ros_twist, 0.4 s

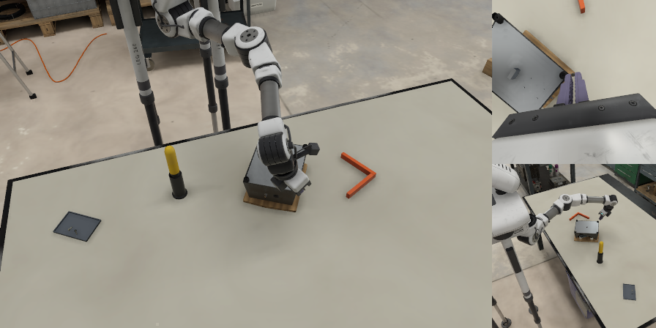R 878 184 122, -15 37 -92, 94 34 -2, 6. Base. Camera 1525 -130 954, -67 18 -72, 30 95 -4

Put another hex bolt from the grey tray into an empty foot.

twist: {linear: {x: -0.052, y: -0.018, z: -0.004}, angular: {x: 0.06, y: 0.04, z: 0.00}}
gripper: {position: 0.000}
cmd_vel: {linear: {x: 0.000, y: 0.000}, angular: {z: 0.000}}
